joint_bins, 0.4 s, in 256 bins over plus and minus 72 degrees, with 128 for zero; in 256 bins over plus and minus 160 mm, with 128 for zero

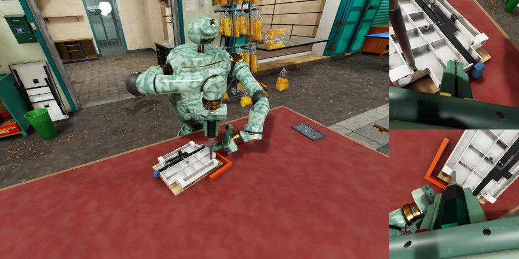R joints 118 34 -95 92 138 -113 -56, 559 -166 186, 0 0 -100, -50 -87 0, 33. L joints 78 3 -75 57 144 -82 121, 504 -135 48, -43 -76 -49, -87 49 0, 2. Torso joints 201. Base. Camera 1079 -452 598, -77 32 -55, 41 91 -5

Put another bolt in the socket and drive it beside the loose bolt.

134 127 128 126 136 123 130 0 128 129 128 129 128 128 129 0 128 128 128 128
